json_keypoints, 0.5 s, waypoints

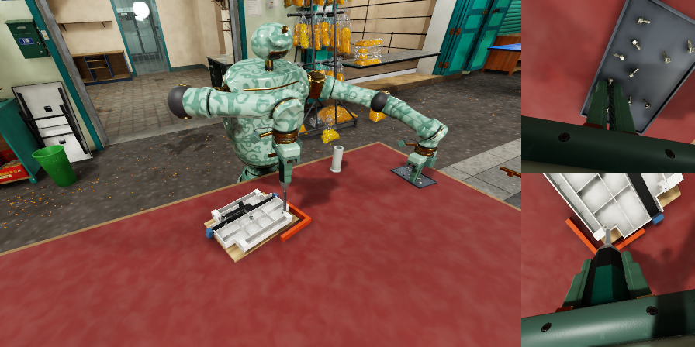R 557 -158 192, 0 1 -100, -99 17 0, 33. L 598 423 15, 0 -1 -100, -11 99 0, 5. Base. Camera 1079 -452 598, -77 32 -55, 41 91 -5
{"right": {"points": [556.8, -158.9, 311.6, 582.8, -162.4, 191.5, 530.4, -153.4, 191.7]}, "left": {"points": [598.1, 423.8, 135.2, 596.2, 435.7, 15.1, 599.1, 410.7, 15.3]}, "base": [0.0, 0.0, 0.000]}

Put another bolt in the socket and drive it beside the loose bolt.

{"right": {"points": [556.2, -158.1, 309.5, 565.9, -158.8, 189.5, 546.2, -155.4, 189.5]}, "left": {"points": [596.3, 425.0, 134.7, 594.4, 438.1, 14.6, 597.5, 410.6, 14.8]}}
